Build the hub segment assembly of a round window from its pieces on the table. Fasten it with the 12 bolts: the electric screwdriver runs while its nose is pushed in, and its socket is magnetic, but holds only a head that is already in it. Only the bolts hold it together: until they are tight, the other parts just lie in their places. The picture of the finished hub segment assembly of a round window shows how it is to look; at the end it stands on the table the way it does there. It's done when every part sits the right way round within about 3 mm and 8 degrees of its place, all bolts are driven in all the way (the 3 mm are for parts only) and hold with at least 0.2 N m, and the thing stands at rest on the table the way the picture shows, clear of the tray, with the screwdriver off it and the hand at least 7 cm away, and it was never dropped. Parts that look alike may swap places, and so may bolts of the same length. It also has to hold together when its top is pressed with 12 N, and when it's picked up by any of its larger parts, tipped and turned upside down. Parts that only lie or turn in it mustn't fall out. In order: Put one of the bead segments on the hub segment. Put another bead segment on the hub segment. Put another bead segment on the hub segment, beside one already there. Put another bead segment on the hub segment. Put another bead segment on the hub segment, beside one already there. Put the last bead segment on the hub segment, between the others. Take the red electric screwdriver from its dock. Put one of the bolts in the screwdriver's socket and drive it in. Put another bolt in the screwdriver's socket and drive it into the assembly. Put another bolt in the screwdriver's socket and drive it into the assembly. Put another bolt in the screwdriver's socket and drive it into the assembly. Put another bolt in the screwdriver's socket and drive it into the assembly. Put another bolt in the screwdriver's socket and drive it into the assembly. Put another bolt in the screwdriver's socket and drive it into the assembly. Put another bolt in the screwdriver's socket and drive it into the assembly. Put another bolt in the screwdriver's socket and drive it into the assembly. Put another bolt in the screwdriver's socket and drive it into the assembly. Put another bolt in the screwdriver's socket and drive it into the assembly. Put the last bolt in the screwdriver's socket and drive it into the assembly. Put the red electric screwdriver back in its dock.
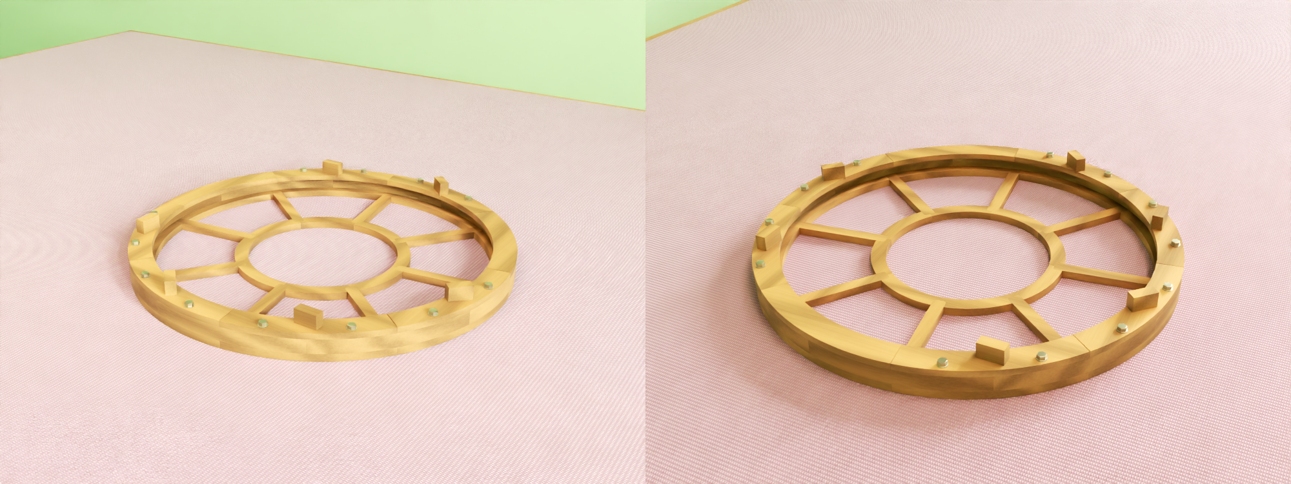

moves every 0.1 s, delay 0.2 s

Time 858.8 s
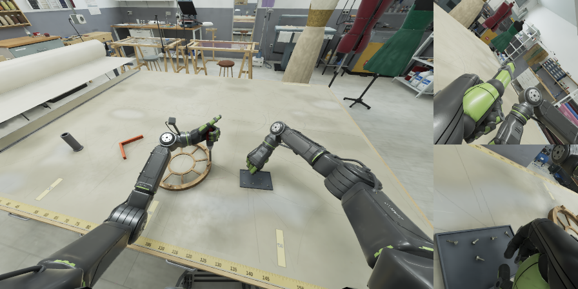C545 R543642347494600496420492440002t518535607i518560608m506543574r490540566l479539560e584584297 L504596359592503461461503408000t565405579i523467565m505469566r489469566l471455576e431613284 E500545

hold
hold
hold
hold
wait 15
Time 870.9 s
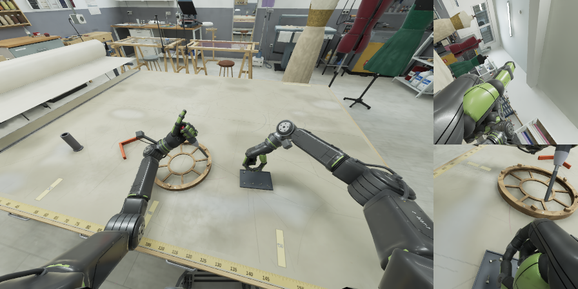C545 R535630340492590457403503525000t518541605i519553607m507545563r490543556l478541551e596582290 L476584358582457461466519408000t565405579i523467565m505469566r489469566l471455576e429616279 E500545

R490492498489520503500 L522460492492503506500
R490492498490520504500 L523461492492503507500
R490493498490519504500 L522462492492503507500
R490494497490519505500 L522462492492504507500e484479518
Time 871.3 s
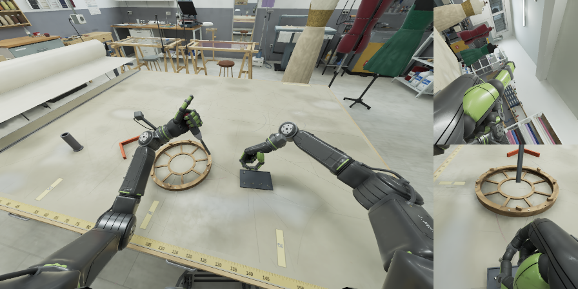C545 R530626339475581447415507552000t518541605i519553607m507545563r490543556l478541551e599583288 L484567356584460462461504408000t565405579i523467565m505469565r489469566l471455576e423614280 E500545

R490494497491520505500 L521464493492503506500
R490495496491520506500 L517470494494502505500
R489495495491519507500 L512479495496502504500
R489496494492519508500e511501486 L506489497
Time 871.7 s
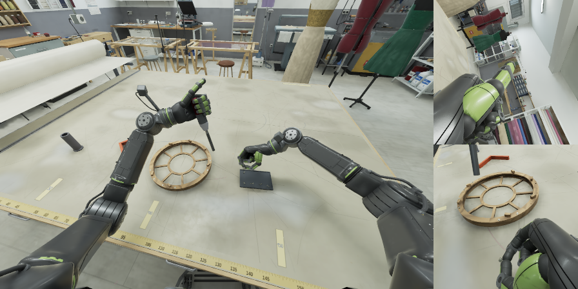C545 R525623339453571447433511574000t518541605i519553607m507545563r490543556l478541551e603585282 L495551353585464463456489411000t565405579i523467565m505469565r489469566l471455576e417606288 E500545

R488497494492520508500 L501496498499500501500
R487498494493520508500 L499498499
R487499494494520509500
R487499495494520510500
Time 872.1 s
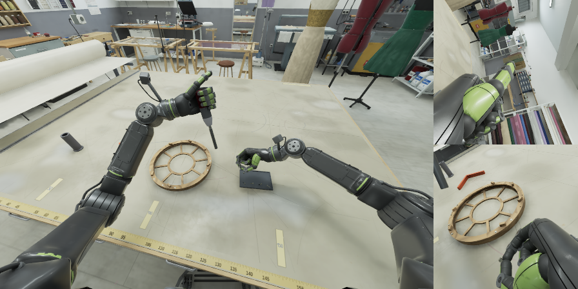C545 R520622337431557456457515589000t518541605i519553607m507545563r490543556l478541551e608586276 L498546352586465463455484412000t565405579i523467565m505469565r489469566l471455576e415602291 E500545

R488499495495519509500
R489499495496517508500
R489499495496515508500e502506492
R488499494497514509500e496520486
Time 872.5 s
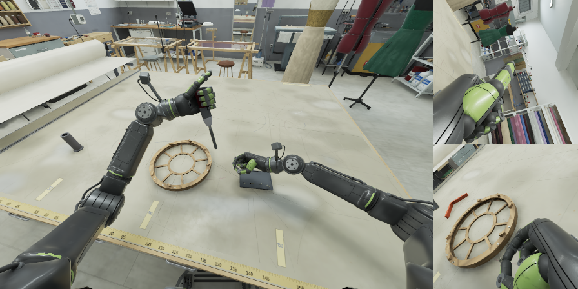C545 R514621336413543475482519597000t518541605i519553607m507545563r490543556l478541551e611586270 L498546352586465463455484412000t565405579i523467565m505469565r489469566l471455576e415602291 E500545

R487499493498515509500
R488499493498515509500
R487499494498517509500
R485499495499519510500
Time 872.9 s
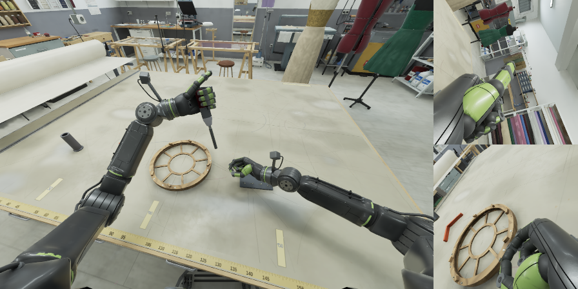C545 R508621334405531494501522597000t518541605i519553607m507545563r490543556l478541551e610594263 L498546352586465463455484412000t565405579i523467565m505469565r489469566l471455576e415602291 E500545

R488500496500517509500
R491500496500513507500
R495499498500508504500
hold
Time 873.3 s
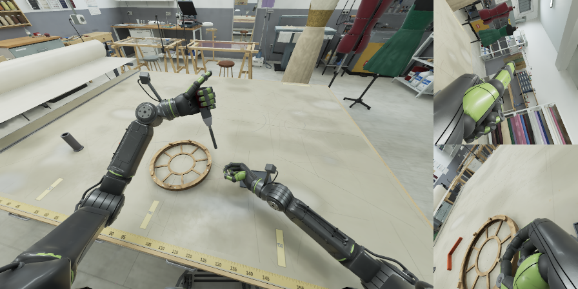C545 R503620333403517518522526594000t518541605i519553607m507545563r490543556l478541551e594617246 L498546352586465463455484412000t565405579i523467565m505469565r489469566l471455576e416602292 E500545

hold
hold
hold
hold
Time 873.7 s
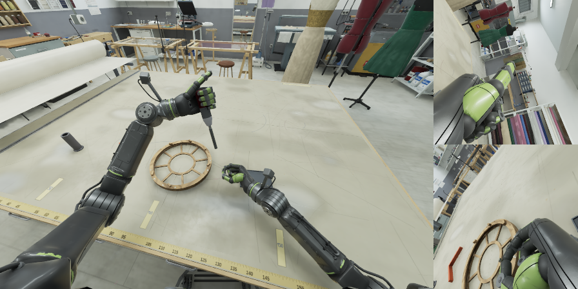C545 R502620333404513525528527592000t518541605i519553607m507545563r490543556l478541551e588621240 L498546352586465463455484412000t565405579i523467565m505469565r489469566l471455576e416602292 E500545

hold
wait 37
R498496500500502499500
R496488502502507497500
R494481505504511495500
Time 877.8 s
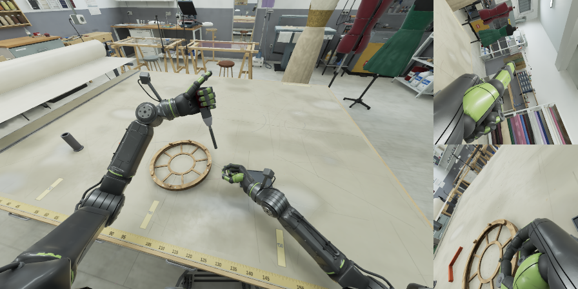C545 R502620333404513525528527592000t518541605i519553607m507545563r490543556l478541551e588621240 L498546352586465463455484412000t565405579i523467565m505469565r489469566l471455576e416602292 E500545

R494478506505513493500
R494478506504514493500e457514496
R494478506503514494500e463509503
R493478507504513493500e467506510
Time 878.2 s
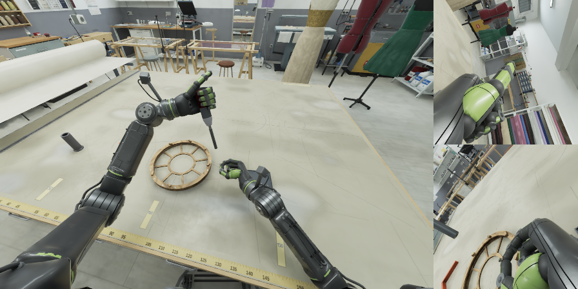C545 R500612336411519542545519587000t518541605i519553607m507545563r490543556l478541551e569629237 L498546352586465463455484412000t565405579i523467565m505469565r489469566l471455576e416602292 E500545

R493477507504513493500e470503514
R495480505502512494500e476501514
R498488502501507497500
hold
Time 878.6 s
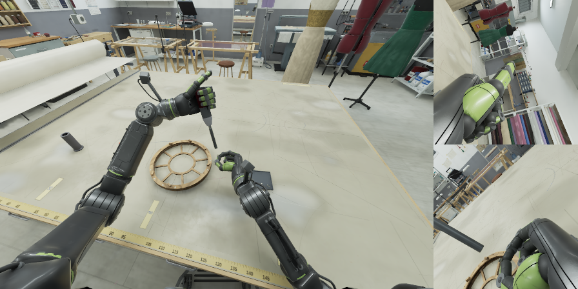C545 R498604340422525557561510579000t518541605i519553607m507545563r490543556l478541551e559630241 L498546352586465463455484412000t565405579i523467565m505469565r489469566l471455576e416601292 E500545

R500499498
hold
R500499499
hold
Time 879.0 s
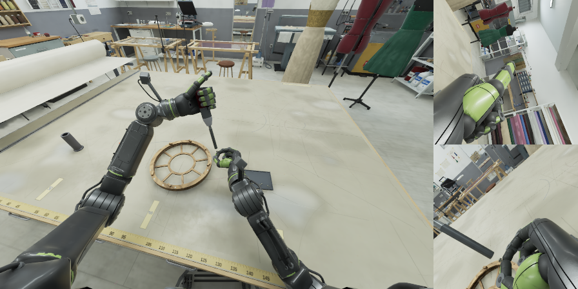C545 R497602341426526562566508575000t518541605i519553607m507545563r490543556l478541551e555630243 L498546352586465463455484412000t565405579i523467565m505469565r489469566l471455576e416602292 E500545

Rt500506497
hold
hold
hold
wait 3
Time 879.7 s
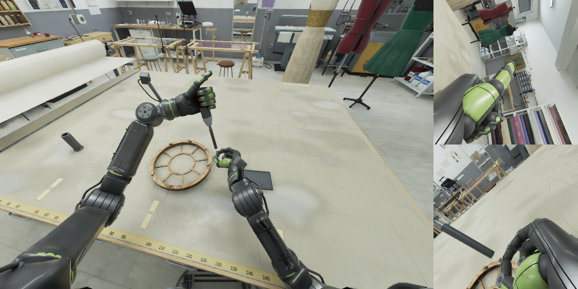C545 R497602341426526562566508575000t518541606i519553607m507545563r490543556l478541551e555630243 L498546352586465463455484412000t565405579i523467565m505469565r489469566l471455576e416602292 E500545

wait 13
R500498499501500500500e503500503
R499496500503500501500e506500505
R499495500503500502500e507499505
R500494500503500502500e507498505
R500494501e507498507
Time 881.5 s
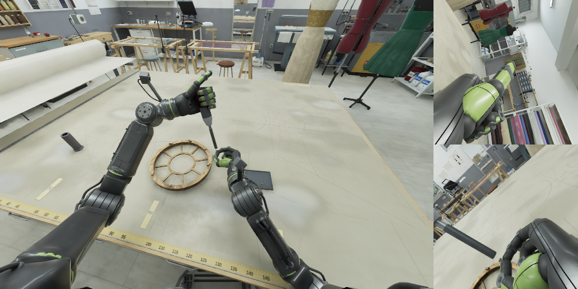C545 R496601341426524563566506575000t518541606i519553607m507545563r490543556l478541551e556630244 L498546352586465463455484412000t565405579i523467565m505469565r489469566l471455576e416601292 E500545

R499495500e507498509
R500496499
R501497498e508498506
Re510498508
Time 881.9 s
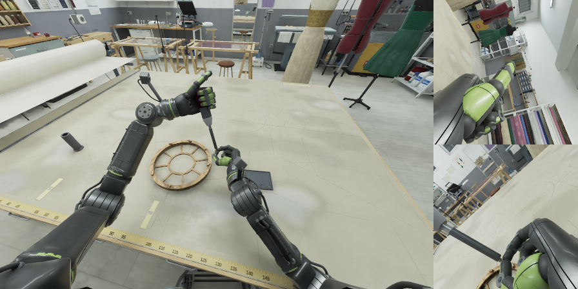C545 R496599341426522563566506575000t518541606i519553607m507545563r490543556l478541551e559630246 L498546352586465463455484412000t565405579i523467565m505469565r489469566l471455576e416602292 E500545

R501499500e510498508
R501499501
R500500501e507497507
R499500499
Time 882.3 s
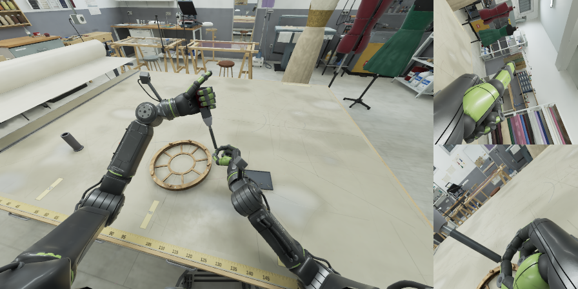C545 R496599341426522564566506575000t517541606i519553607m507545563r490543556l478541551e563629249 L498546352586465463455483412000t565405579i523467565m505469565r489469566l471455576e416602292 E500545

R499499498
hold
hold
R501497499
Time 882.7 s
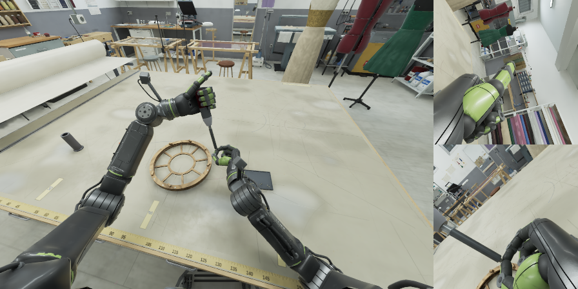C545 R496599341426522563566506575000t517541606i519553607m507545563r490543556l478541551e564628251 L498546352586465463455484412000t565405579i523467565m505469565r489469566l471455576e416602291 E500545

R501497500
R501497500
hold
hold
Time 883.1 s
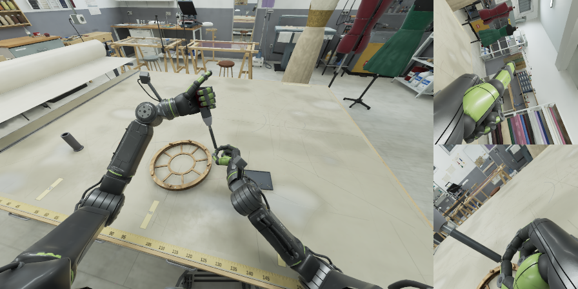C545 R496599342426522563566506575000t517541606i519553607m507545563r490543556l478541551e564628251 L498546352586465463455484412000t565405579i523467565m505469565r489469566l471455576e416601292 E500545

hold
hold
hold
hold
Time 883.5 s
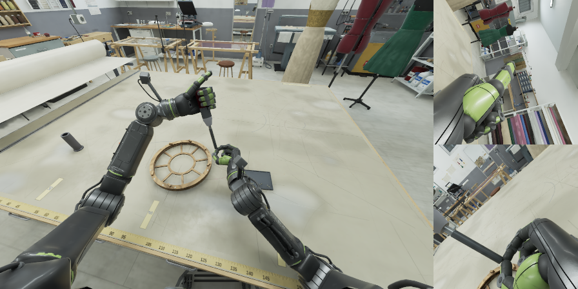C545 R496598342426522563566506575000t517541606i519553607m507545563r490543556l478541551e564628251 L498546352586465463455484412000t565405579i523467565m505469565r489469566l471455576e416602292 E500545

hold
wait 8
Rt501504497i501496497
Rt500502499i500498499
Rt500499500i500501500
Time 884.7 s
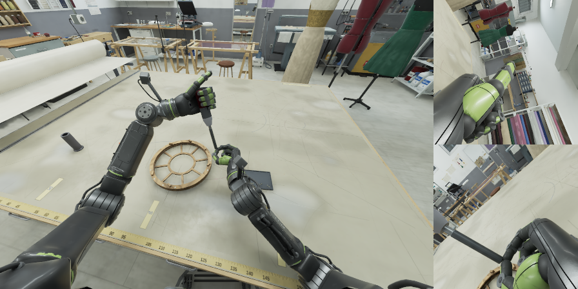C545 R496598342426522563566506575000t517541606i519553607m507545563r490543556l478541551e564628251 L498546352586465463455484412000t565405579i523467565m505469565r489469566l471455576e416602291 E500545

Rt500497500i500503500
Rt500494501i500505500
R500499499t500494500i499506500m500499505r500500503l501498502
Rt500495500m500499506r500498506l501498506
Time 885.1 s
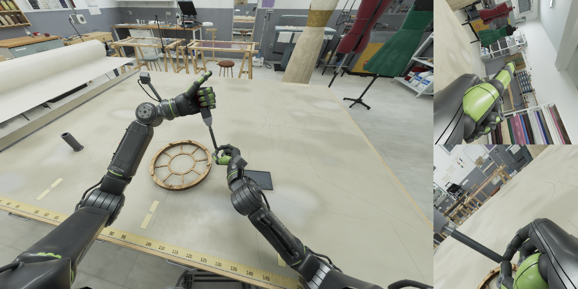C545 R496598342426522563566506575000t517539606i519555607m507545563r490543556l478541551e564628251 L498546352586465463455484412000t565405579i523467565m505469565r489469566l471455576e416602291 E500545

Rt500497500m500500506r500496505l500499504
R501499499m500500503r500498505l500499503
R506500494m500500502r500500502l500500502
R512501488m500500502r500500502
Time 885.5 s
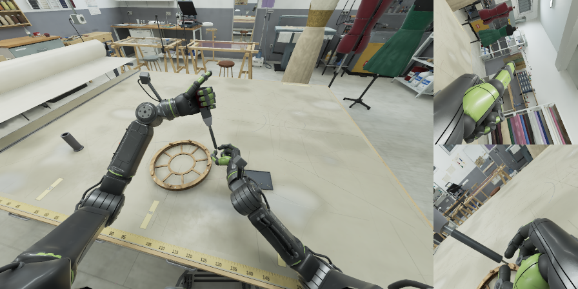C545 R496598342426522563566506575004t517534606i518560607m507545569r490541562l478540556e564628251 L498546352586465463455484412000t565405579i523467565m505469565r489469566l471455576e416602292 E500545

R515501486m500500502r500500502l500500502e518499488
R514501487m500500502r500500502l500500502
R508500492m500500502r500500502
R503499497
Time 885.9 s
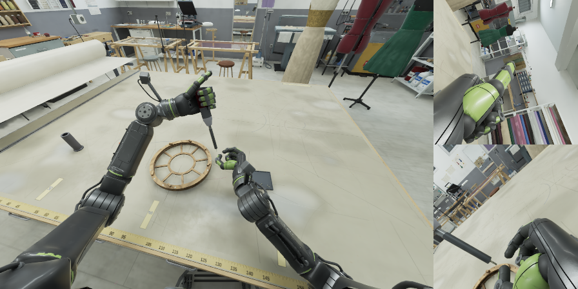C545 R501599337426522563566506575004t517533606i518560607m507544571r490540564l478539558e569628247 L498546352586465463455484412000t565405579i523467565m505469565r489469566l471455576e416602292 E500545

Rm500500502
hold
hold
Rm500499501
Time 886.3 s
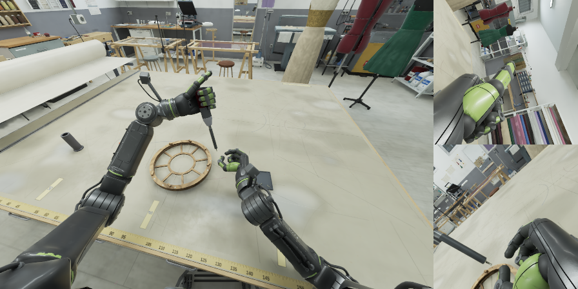C545 R502599336426522563566506575004t517533606i518560607m507544573r490540566l478539559e571627245 L498546352586465463455484412000t565405579i523467565m505469565r489469566l471455576e416602292 E500545

hold
hold
hold
hold
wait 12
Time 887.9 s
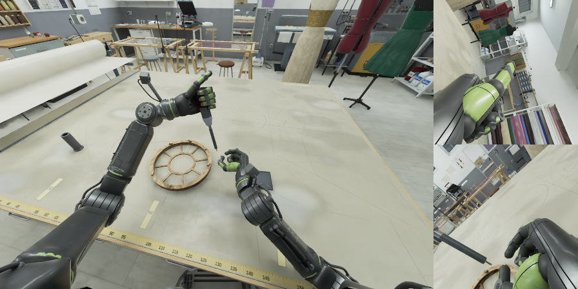C545 R502599336426522563566506575003t517533606i518560607m507543574r490540566l478539559e571627245 L498546352586465463455484412000t565405579i523467565m505469565r489469566l471455576e416602292 E500545

hold
hold
hold
hold
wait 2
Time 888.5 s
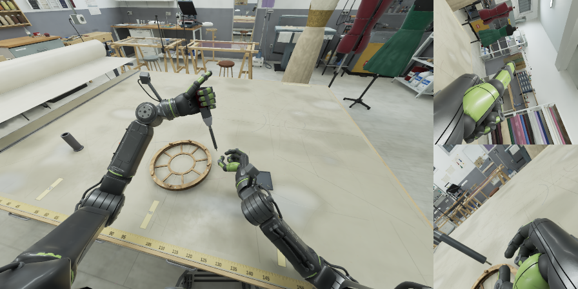C545 R502599336426522563566506575003t517533606i518560607m507543574r490540566l478539559e571627245 L498546352586465463455484412000t565405579i523467565m505469565r489469566l471455576e416602292 E500545

hold
hold
hold
hold
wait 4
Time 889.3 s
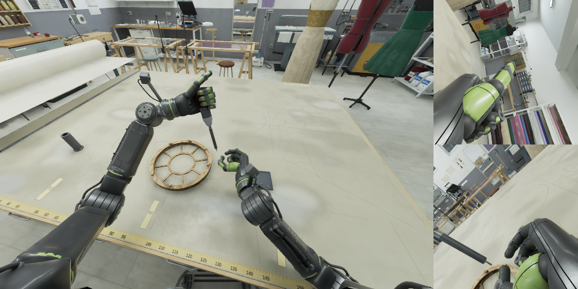C545 R502599336426522563566506575003t517533606i518560607m507543574r490540566l478539559e571627245 L498546352586465463455484412000t565405579i523467565m505469565r489469566l471455576e416602292 E500545

hold
hold
hold
hold
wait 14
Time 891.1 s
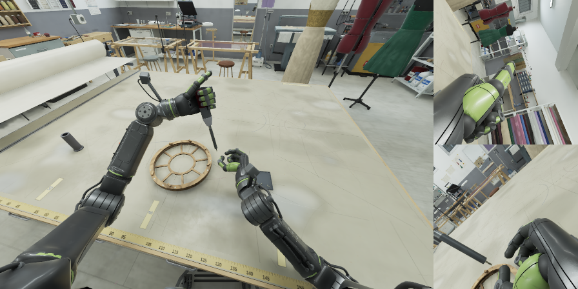C545 R502599336426522563566506575003t517533606i518560607m507543574r490540566l478539559e571627245 L498546352586465463455484412000t565405579i523467565m505469565r489469566l471455576e416602292 E500545

hold
hold
hold
hold
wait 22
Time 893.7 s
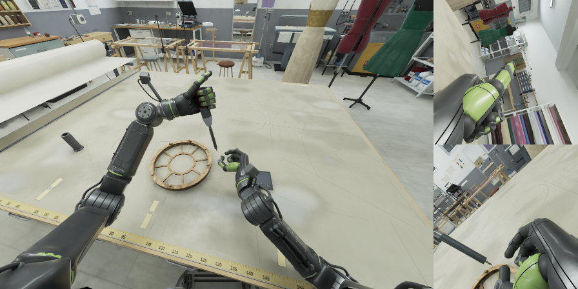C545 R502599336426522563566506575003t517533606i518560607m507543574r490540566l478539559e571627245 L498546352586465463455484412000t565405579i523467565m505469565r489469566l471455576e416602292 E500545

hold
hold
hold
hold
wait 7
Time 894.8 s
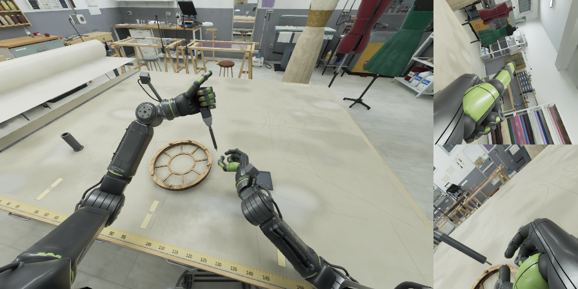C545 R502599336426522563566506575003t517533606i518560607m507543574r490540566l478539559e571627245 L498546352586465463455484412000t565405579i523467565m505469565r489469566l471455576e416602292 E500545

hold
R501500499500499500500 L501500500501500501500
R503503501498494497500t500503499i500498499m500500499r500500499 L502507505504500503500
R507507504496489492500t501505498i501495498m500500497r500500497l501500498 L503516512507499506500
R511511507494483488500t501507497i501494497 L504527520510498508500
R513513509493479485500i501495498m500500497r500500497l501501497 L503533524512498510500
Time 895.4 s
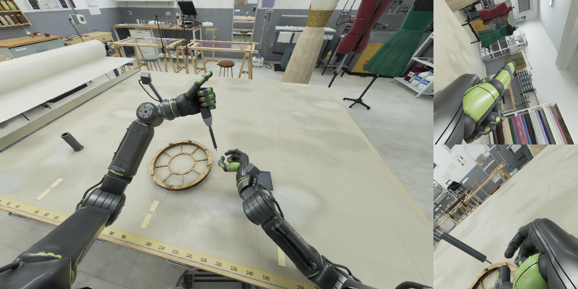C545 R503600337424524560563506578003t517534606i518560607m507543574r490540566l478539559e574626247 L498548353587468462456485412000t565405579i523467565m505469565r489469566l471455576e417602292 E500545

R514513509494477483500t499497502i499503502m499500502r500500502l500500502 L503533523511499509500
R513513509495477481500t499495503r500500502l500500502 L503529518509499508500
R513512509496477481500l500499502 L503528514508498507500
R512512508498477481500r500500502l500500501 L503527512507498506500
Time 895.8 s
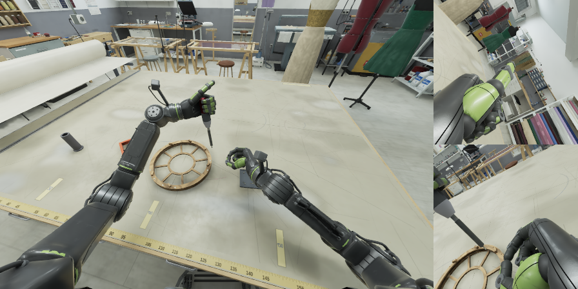C545 R507607339418546533539503592000t518539604i519555605m507543571r490540563l479540557e595612259 L500563363590485460459494409000t565405579i523467565m505469565r489469566l471455576e422600295 E500545

R512513509500477481500 L502525511506499505500
R512514510502477481500r500500501 L501524510506499505500
R512514509503477482500 L500524509505499505500
R511514508504477482500 L500523506504499504500
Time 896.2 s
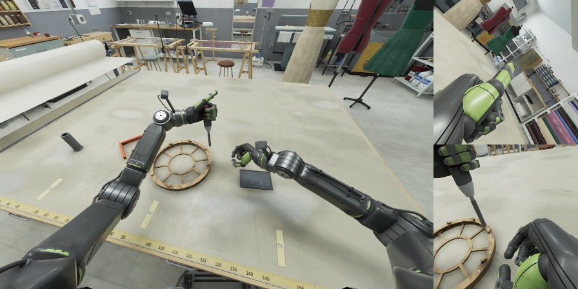C545 R513614343428569504505500600001t517535606i518559607m506543574r490540566l479539559e607593270 L501576369592496460460501408000t565405579i523467565m505469565r489469566l471455576e426600296 E500545

R511516508506478482500 L500523503502500503500
R511518508507478484500 L500521500
R512519508508479485500 L500511498
R513520508510480486500 L500502498
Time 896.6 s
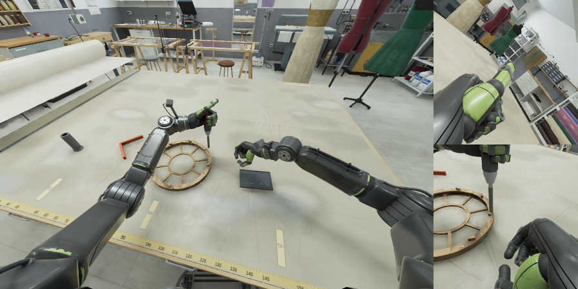C545 R520621347451586488471497596002t517535606i518559607m506543574r490540566l479539559e607584278 L502588373592503461461504408000t565405579i523467565m505469565r489469566l471455576e429600296 E500545

R513521507511480487500
R512522506512479488500 L499498499501500501500
R512521506512480489500
R513521505512481490500e497501503
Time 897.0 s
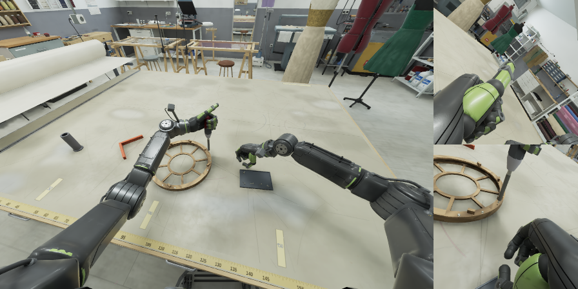C545 R526631351475596489442494581002t517535606i518559607m506543574r490540566l479539559e604583282 L502591373592503461461504408000t565405579i523467565m505469565r489469566l471455576e430601296 E500545

R510516503511485492500
R507510502508489495500
R504505501504494498500
hold
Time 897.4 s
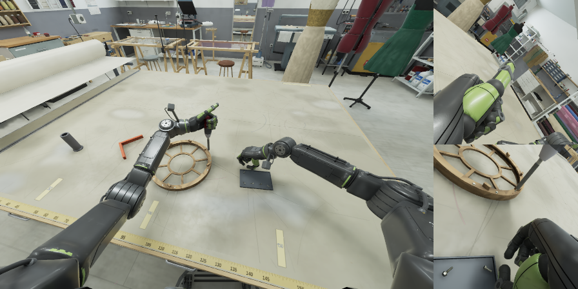C545 R532640354491600501421492561002t517535606i518559607m506543574r490540566l479539559e603583283 L502591373592504461461504408000t565405579i523467565m505469565r489469566l471455576e430601296 E500545

hold
hold
hold
hold
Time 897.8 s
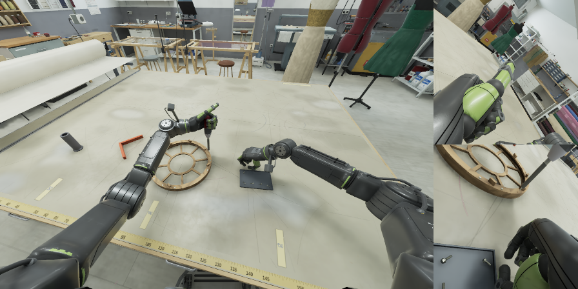C545 R533642354493600504418492556002t517535606i518559607m506543574r490540566l479539559e603584282 L502591373592504461461504408000t565405579i523467565m505469565r489469566l471455576e430601296 E500545

hold
hold
hold
hold
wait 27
